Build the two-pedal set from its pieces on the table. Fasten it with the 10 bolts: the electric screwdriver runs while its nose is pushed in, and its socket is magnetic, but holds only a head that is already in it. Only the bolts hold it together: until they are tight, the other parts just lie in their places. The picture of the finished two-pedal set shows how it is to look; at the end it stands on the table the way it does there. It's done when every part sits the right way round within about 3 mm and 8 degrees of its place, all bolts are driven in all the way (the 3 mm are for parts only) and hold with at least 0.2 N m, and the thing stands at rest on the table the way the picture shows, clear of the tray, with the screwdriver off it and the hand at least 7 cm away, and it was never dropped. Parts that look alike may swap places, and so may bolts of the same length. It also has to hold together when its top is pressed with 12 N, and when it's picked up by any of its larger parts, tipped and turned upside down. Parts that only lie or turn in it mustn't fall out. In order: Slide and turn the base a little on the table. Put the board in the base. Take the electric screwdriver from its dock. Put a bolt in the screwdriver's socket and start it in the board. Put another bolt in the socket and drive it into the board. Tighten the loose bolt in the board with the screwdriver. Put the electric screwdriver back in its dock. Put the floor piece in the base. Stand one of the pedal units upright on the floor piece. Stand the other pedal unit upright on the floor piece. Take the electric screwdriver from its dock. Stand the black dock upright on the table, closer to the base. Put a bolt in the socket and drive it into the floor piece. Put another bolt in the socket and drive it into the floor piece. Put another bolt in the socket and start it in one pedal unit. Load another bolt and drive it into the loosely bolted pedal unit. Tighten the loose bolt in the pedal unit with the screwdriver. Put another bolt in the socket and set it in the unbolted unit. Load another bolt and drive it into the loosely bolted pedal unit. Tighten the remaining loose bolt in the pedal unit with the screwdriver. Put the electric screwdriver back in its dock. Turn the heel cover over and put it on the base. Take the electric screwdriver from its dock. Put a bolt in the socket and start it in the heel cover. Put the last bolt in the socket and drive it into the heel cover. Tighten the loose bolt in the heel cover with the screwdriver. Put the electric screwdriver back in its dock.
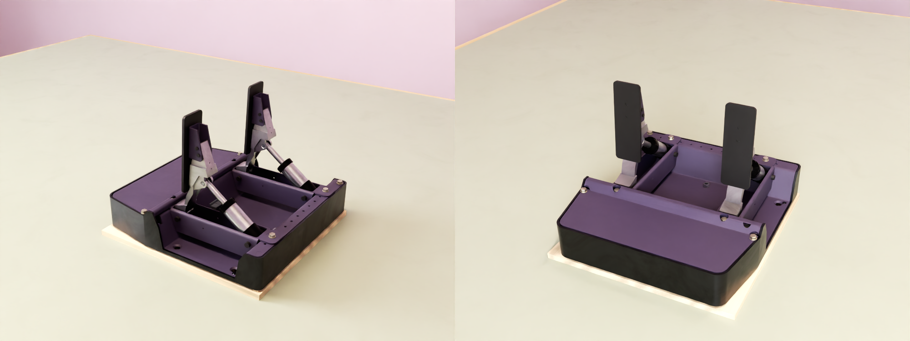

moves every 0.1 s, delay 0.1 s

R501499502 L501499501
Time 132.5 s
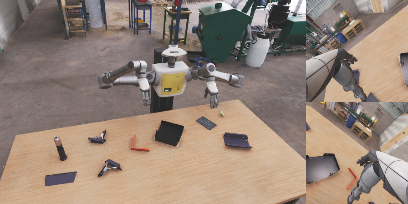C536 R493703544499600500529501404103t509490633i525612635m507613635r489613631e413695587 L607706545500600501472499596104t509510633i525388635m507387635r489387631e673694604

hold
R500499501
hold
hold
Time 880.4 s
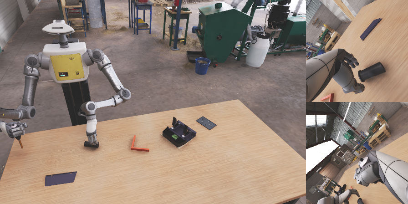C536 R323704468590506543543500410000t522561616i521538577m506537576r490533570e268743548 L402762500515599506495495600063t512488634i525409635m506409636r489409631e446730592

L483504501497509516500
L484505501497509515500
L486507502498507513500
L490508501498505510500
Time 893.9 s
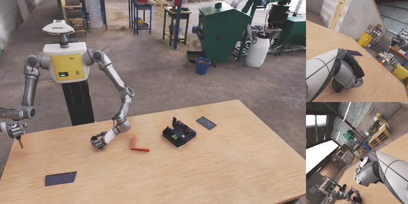C536 R324704468590506543543500410000t522561616i521538577m506537576r490533570e268743548 L404762498409539512514501599032t515473634i524425635m506424635r488425631e450734605

L503498501501500505500t500494499i500502500m500500501
L501499501500500503500t500495499
Lt500497499i500502500r500501500
Rm499509487 L498505501t500498500i500502500m500502500
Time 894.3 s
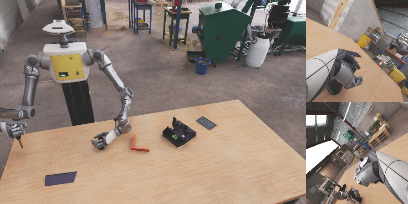C536 R324704468590506543543500410000t522561616i521538577m506537576r490533570e268743548 L405762498406533513514501599026t516468633i524427635m506424635r488426631e449735604

L500499501t500499500r500501500
Ri501509485r499511487
Lt500498500i500501500m500501500r500501500
Lt500498500
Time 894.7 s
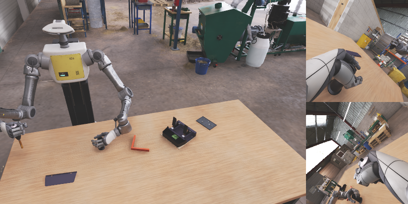C536 R324704468590506543543500410000t522561616i521538577m506537576r490533570e268743548 L406762498406533513514501599023t516466633i524429635m506426635r488427631e449735604

Lt500499500i500501500m500501500
Lt500499500i500502500m500501500r500501500
Lm500501500
Rm500510487 Lm500501500
Lt500499500i500501500m500502500r500501500
hold
Lt500499500i500501500
Lt500499500r500501500
Li500501500m500501500
Lt500499500
Rr500511487 Li500501500r500501500
Lt499505501i500498500
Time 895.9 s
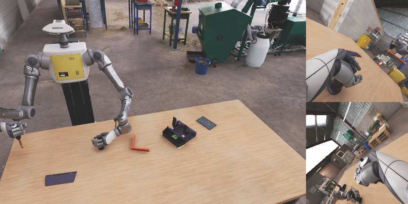C536 R324704468590506543543500410000t522561616i521538577m506537576r490533570e268743548 L405762498406533513514501599015t516463633i524433635m506430635r488430631e449735604

Li500499500m500501500
Rm501509487 Lt499504501
hold
hold
hold
hold
hold
Rm500509487
hold
hold
hold
hold
hold
hold
Rm499509487
Ri500509485
hold
hold
hold
hold
hold
hold
hold
Rm500509486
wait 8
Rm501510487
hold
hold
hold
hold
hold
Rm500510487
hold
hold
hold
hold
Rr499511487
hold
hold
Rm499509487
hold
hold
Ri501509484
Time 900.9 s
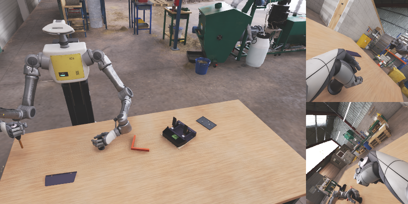C536 R324704468590506543543500410000t522561616i521538577m506537576r490533570e268743548 L405762498406533513514501599020t516468634i524432635m506431635r488431631e449735604

hold
hold
hold
Rm500510487
Rr500511487
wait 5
Rm501509487
hold
hold
hold
Lt500503500i500497500m500497500r500497500
Lt499506500i500493500m500494500r500494500
Rm500509487 Lt499509500i500490500m500491500r500491500
Lt498509500i500490500m500491500r500491500
Ri500509485
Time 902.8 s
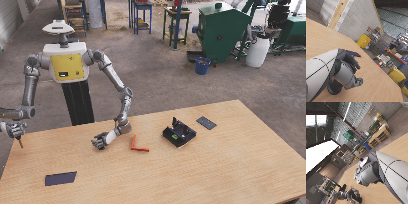C536 R324704468590506543543500410000t522561616i521538577m506537576r490533570e268743548 L405762498406533513514501599032t515473634i524425635m506425635r488425631e449735604

Lr500497500
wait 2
Lt500502500i500499501m500498501r500498500
Lt499505500i500495501m500495501r500495500
Rm499509486 Lt499508500i500492500m500492500r500492500
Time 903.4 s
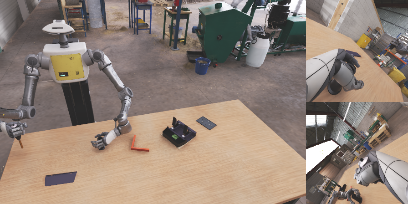C536 R324704468590506543543500410000t522561616i521538577m506537576r490533570e268743548 L405762498406533513514501599046t514480634i525418635m506418636r488417631e449735604

Lt499508500i500493500m500492500r500492500
hold
Li500498500m500498500
hold
